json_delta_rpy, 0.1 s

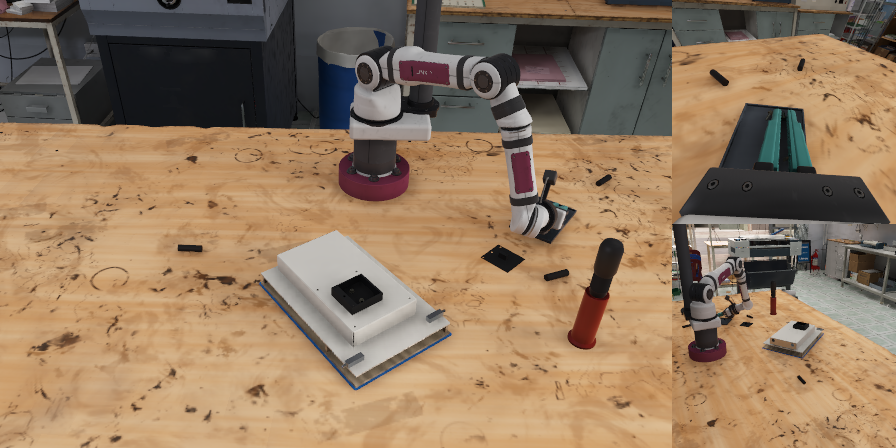R 117 415 16, -75 53 -40, 57 82 0, 8. Camera 1276 -46 815, -80 -3 -60, -4 100 0

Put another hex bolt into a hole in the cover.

{"arm": {"position": {"x": 0.0, "y": 0.0, "z": 3.0}, "grip": 0.07}}
